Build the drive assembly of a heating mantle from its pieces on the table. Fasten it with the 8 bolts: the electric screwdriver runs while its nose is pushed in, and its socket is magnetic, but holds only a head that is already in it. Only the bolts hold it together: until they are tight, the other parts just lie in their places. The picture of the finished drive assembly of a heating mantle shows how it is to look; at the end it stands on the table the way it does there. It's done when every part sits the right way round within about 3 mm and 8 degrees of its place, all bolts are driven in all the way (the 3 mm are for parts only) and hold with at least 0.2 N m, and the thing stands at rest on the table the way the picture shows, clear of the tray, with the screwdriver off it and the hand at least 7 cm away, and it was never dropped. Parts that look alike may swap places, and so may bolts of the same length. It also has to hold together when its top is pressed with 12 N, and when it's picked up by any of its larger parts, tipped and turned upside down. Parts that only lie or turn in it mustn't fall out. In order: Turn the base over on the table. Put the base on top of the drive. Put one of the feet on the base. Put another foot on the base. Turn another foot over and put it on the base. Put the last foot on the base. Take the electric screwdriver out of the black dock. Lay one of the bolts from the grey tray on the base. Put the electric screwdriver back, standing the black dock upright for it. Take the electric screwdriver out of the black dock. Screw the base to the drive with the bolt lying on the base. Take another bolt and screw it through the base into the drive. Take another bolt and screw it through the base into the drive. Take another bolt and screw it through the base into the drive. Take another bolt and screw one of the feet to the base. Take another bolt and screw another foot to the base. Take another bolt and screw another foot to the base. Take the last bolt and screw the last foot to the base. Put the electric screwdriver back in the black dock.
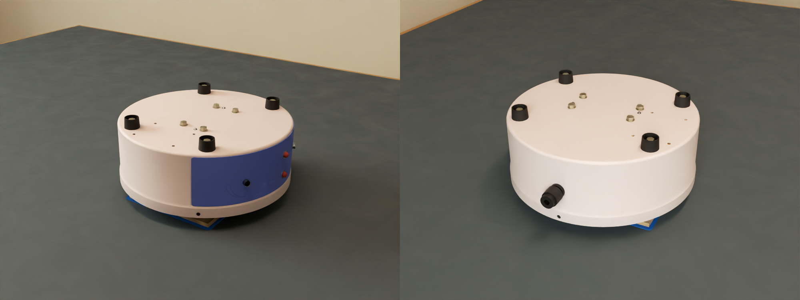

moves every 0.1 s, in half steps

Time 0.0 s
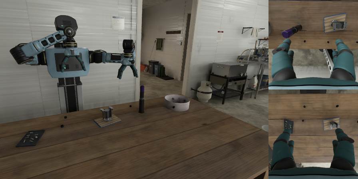C517 R408541498498600501590502544112t519434631i519566631m481566631r481434631e340519486 L493559532499600501411500455111t519566631i519434631m481434631r481566631e492535602

R496500501 L498498502
hold
hold
R498498502
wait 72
B501503502
B503509505
B506517509
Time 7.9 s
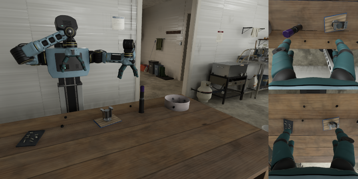C517 R410540498498600501589501545112t519434631i519566631m481566631r481434631e342519487 L494558533500600502411501455111t519566631i519434631m481434631r481566631e493535603

B509524513
B511531516
B513538520
B514544523
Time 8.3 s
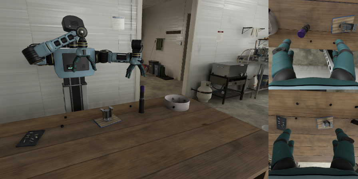C517 R424541501498600501588501548112t519434631i519566631m481566631r481434631e360519487 L507558539500600502413500451111t519566631i519434631m481434631r481566631e506535610

B516549526
B517553528
B519557531
B520561533
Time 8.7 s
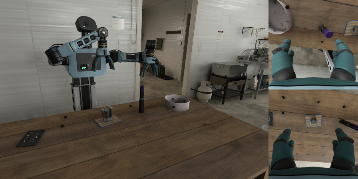C517 R458541512498600500583502556112t519434631i519566631m481566631r481434631e392519491 L537558556499600501417500444111t519566631i519434631m481434631r481566631e527535626

B521564534
B521565534
B521566534
B521565535
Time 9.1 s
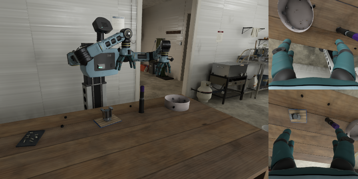C517 R494541526498600500577502564112t519434631i519566631m481566631r481434631e430519499 L568559579499600501423500436111t519566631i519434631m481434631r481566631e551535647

B521564534
B520562533
B519560531
B518556530
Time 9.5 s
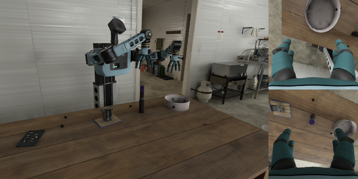C517 R524541542498600500571502571112t519434631i519566631m481566631r481434631e466519511 L593559601499600501429500429111t519566631i519434631m481434631r481566631e572535669

B517552528
B516547525
B514541522
B512534518
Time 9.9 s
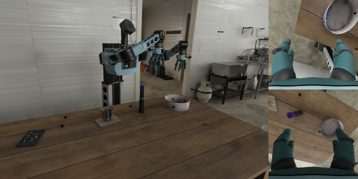C517 R552541560498600500565502576112t519434631i519566631m481566631r481434631e493519522 L616559625499600501436500423111t519566631i519434631m481434631r481566631e587535688

B509528515
B507521511
B505514508
hold
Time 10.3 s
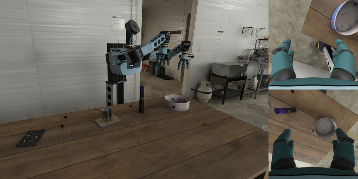C517 R563540568498600499562502579112t519434631i519566631m481566631r481434631e505519528 L624559635499600501438500421111t519566631i519434631m481434631r481566631e593535697

hold
hold
hold
hold
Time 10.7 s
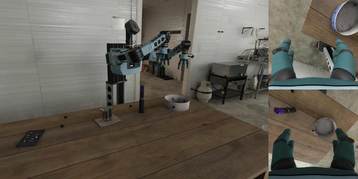C517 R562540568498600500562501579112t519434631i519566631m481566631r481434631e506519528 L624558635499600501438500421111t519566631i519434631m481434631r481566631e593535697

hold
hold
hold
hold
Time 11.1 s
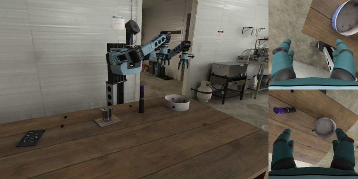C517 R563541568498600500562502579112t519434631i519566631m481566631r481434631e506519528 L624559635499600501439500421111t519566631i519434631m481434631r481566631e593535698

hold
hold
hold
hold
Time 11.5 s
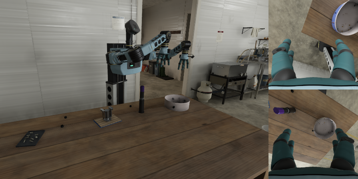C517 R563541568498600500562502579112t519434631i519566631m481566631r481434631e506519528 L624559635499600501439500421111t519566631i519434631m481434631r481566631e593535698

hold
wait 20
R500502498500502498500
R513510496502508492500
R534522490501520484500
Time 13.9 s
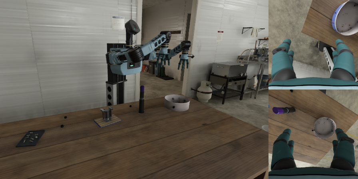C517 R564541568499600500563501578112t519434631i519566631m481566631r481434631e506520528 L624559635499600501439500421111t519566631i519434631m481434631r481566631e593535698

R558534483501532472500
R585546474504544460500
R607554462504552448500
R624558449506556436500
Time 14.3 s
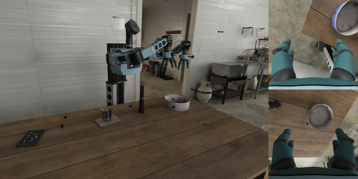C517 R578548564519598500578485561112t519434631i519566631m481566631r481434631e505524527 L624559635499600501439500421111t519566631i519434631m481434631r481566631e593535698

R634556439507558424500e482550478
R638550431509552414500
R633542436510542406500e472562476
R618534450513524403500e468570477
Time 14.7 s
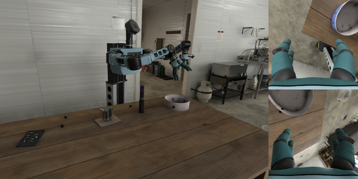C517 R602558552561579491577445532112t519434631i519566631m481566631r481434631e503534523 L624559635499600501439500421111t519566631i519434631m481434631r481566631e593535698

R594524476511502402500e465568479
R570516508500474406500e465560481
R541508539480446417500e468544486
R516500562455424430500e476522487
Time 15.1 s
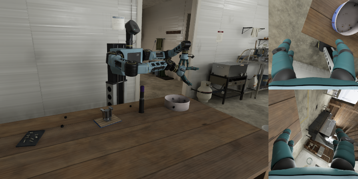C517 R618560551593536499533413536112t519434631i519566631m481566631r481434631e497543520 L624559635499600501439500421111t519566631i519434631m481434631r481566631e593536698

R494492572430410442500
R471500566410402452500
R450514547399402462500e486472487
R430542523397404474500 Le501500496
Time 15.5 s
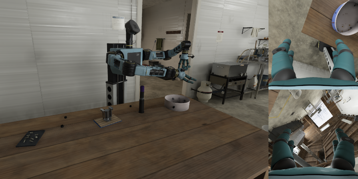C517 R616558563590515541475440576112t519434631i519566631m481566631r481434631e494541518 L624559635499600501439500421111t519566631i519434631m481434631r481566631e593535698

R415576498398410492500e490468490
R406596469401418505500
R401602442409426515500e493470493
R403596422418438523500 Le500498498
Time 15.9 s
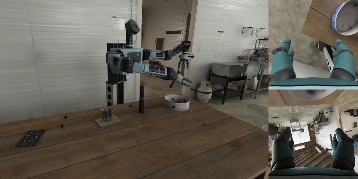C517 R600574562563546563434488574112t519434631i519566631m481566631r481434631e491535516 L624559635499600501439500421111t519566631i519434631m481434631r481566631e593536697

R407582413430448527500e494480497
R417562415442458527500 Le500492500
R429550423454470526500e498496500
R448530441468480520500 Le500494498
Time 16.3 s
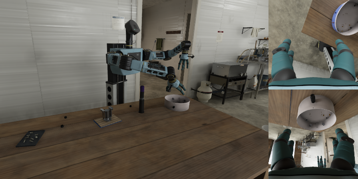C517 R586587548537576554417502556112t519434631i519566631m481566631r481434631e490532515 L624558635499600501439500421111t519566631i519434631m481434631r481566631e593536697

R465520463479488514500e502500500
hold
R491504494
R496498497498498502500
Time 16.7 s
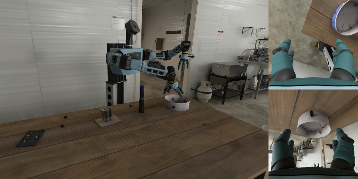C517 R581590543530582548414501551112t519434631i519566631m481566631r481434631e489531515 L624559635499600501439500421111t519566631i519434631m481434631r481566631e593536697

R498498500
hold
hold
hold
L494502497498502500500
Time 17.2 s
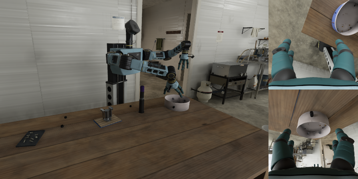C517 R581590543529583548414501550112t519434631i519566631m481566631r481434631e490531515 L624559635499600501439500421111t519566631i519434631m481434631r481566631e593536697

L490512488495508503500
L480524476489516506500
L468538463482524509500e494506509
L454550452475532513500
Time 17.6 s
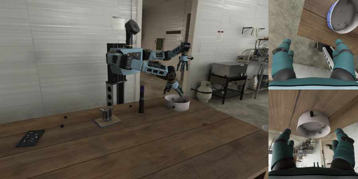C517 R581590543529583548414501550112t519434631i519566631m481566631r481434631e490531515 L621563630495600494431492428111t519566631i519434631m481434631r481566631e593537698

L438560441466538518500
L421568434459542521500e487514524
L404568426450542525500
L397564423442540523500
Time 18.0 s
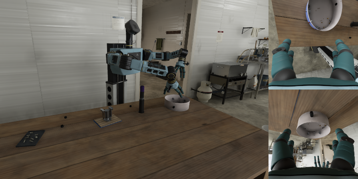C517 R581590543529583548414501550112t519434631i519566631m481566631r481434631e490531515 L609574619481595477419472449111t519566631i519434631m481434631r481566631e591539702

L435556414436532506500
L521544402434522463500
L612524396433514416500
L665492394434514381500
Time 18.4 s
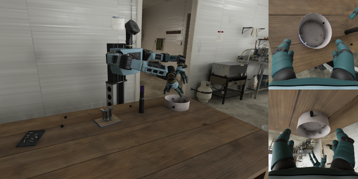C517 R581590543529583548414501550112t519434631i519566631m481566631r481434631e490531515 L609582602488583446407471476111t519566631i519434631m481434631r481566631e589543704

L671452399436522359500
L642416408440530346500e505520485
L596392417446540337500
L539384424453550332500
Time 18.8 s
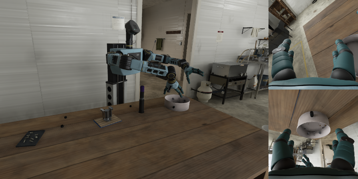C517 R581590543529583548414501550112t519434631i519566631m481566631r481434631e490531515 L638567582538538415420559491111t519566631i519434631m481434631r481566631e590547701

L492400435468556329500
L475438450489552327500
L473484462507544328500
L467514469516542332500e505532464
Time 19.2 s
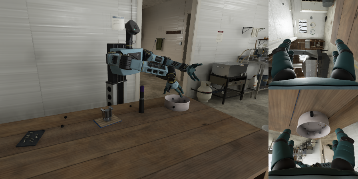C517 R581590543529583548414501550112t519434631i519566631m481566631r481434631e490531515 L634557573525498403510599500111t519566631i519434631m481434631r481566631e591552697

L441518480518548345500
L409514497519562361500e505502487
L395524518524572376500
L401548540534574390500e504486501
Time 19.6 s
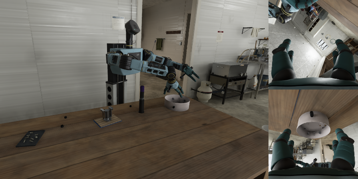C517 R581590543529583548414501550112t519434631i519566631m481566631r481434631e490531515 L619562573486504401581558491111t519566631i519434631m481434631r481566631e591553695

L424572556541572402500
L454588570549564414500e504486499
L480592580554556423500
L502586586554546433500e504490499
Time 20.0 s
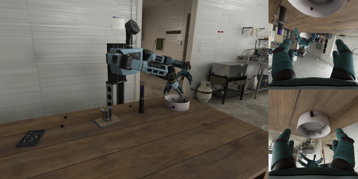C517 R581590543529583548414501550112t519434631i519566631m481566631r481434631e490531515 L611578586464545418593516467111t519566631i519434631m481434631r481566631e592550696

L516574587552538445500
L523560582548530454500
L527546572542522463500e503492496
L523532558534516472500
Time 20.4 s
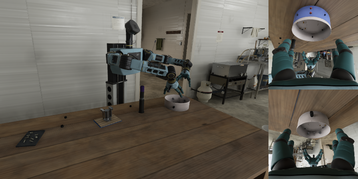C517 R581590543529583548414501550112t519434631i519566631m481566631r481434631e490531515 L615590600467574441588502453111t519566631i519434631m481434631r481566631e592548697

L518520542524510480500
L511510525516506489500
hold
hold
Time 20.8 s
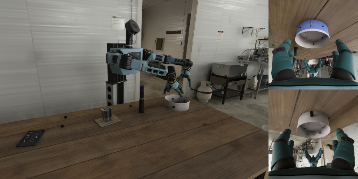C517 R581590543529583548414501550112t519434631i519566631m481566631r481434631e490531515 L618592605470581450587501450111t519566631i519434631m481434631r481566631e592547697

hold
hold
L496498501
hold
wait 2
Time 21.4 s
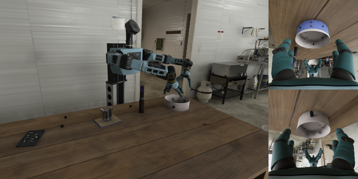C517 R581590543529583548414501550112t519434631i519566631m481566631r481434631e490531515 L618592605470581450587501450111t519566631i519434631m481434631r481566631e592547697

L498498500
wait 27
R498508502t500505500i500495500m500495500r500505500 L498508502t500495500i500505500m500505500r500495500
R500528502 L497526504
R499554504t500512500i500488500m500488500r500512500 L497548506t500488500i500512500m500512500r500488500
